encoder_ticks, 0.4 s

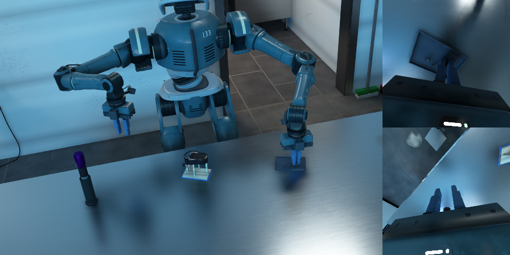R joints 65 75 -56 120 -91 101 -105, 372 -337 172, 0 0 -100, 52 85 0, 26. L joints 71 40 -81 69 -103 81 -154, 556 282 15, 0 0 -100, 6 100 0, 6. Torso joints 338. Base. Camera 1921 -257 1130, -84 10 -54, 18 98 -10
2783,2898,1409,3411,1014,3200,850,26,2851,2498,1125,2837,879,2971,295,6,338,0,0,2048

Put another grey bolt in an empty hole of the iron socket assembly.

2783,2898,1409,3412,1014,3200,850,26,2862,2502,1128,2847,883,2985,300,0,338,0,0,2048
